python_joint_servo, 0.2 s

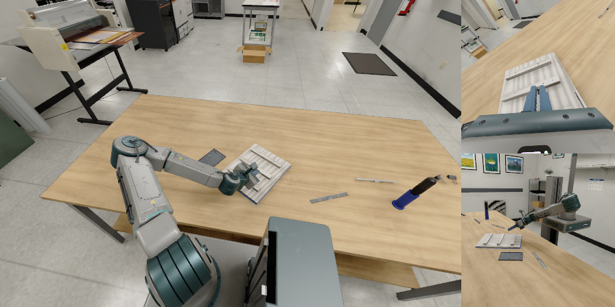R joints 41 83 -63 137 -5 -53 -80, -86 -481 90, -44 -75 -50, -75 61 -26, 6. Torso joints 533. Base. Head -80 47. Camera -62 71 785, 12 -67 -73, -98 -17 0
arm.servo_j([0.708, 1.453, -1.096, 2.385, -0.088, -0.919, -1.394])
arm.gripper.move(0.006)
torso.move(0.533)
base.move(0.000, 0.000, 0.000)
head.move(-1.395, 0.816)

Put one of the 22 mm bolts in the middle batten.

arm.servo_j([0.639, 1.614, -1.116, 2.382, -0.004, -0.903, -1.492])
arm.gripper.move(0.000)
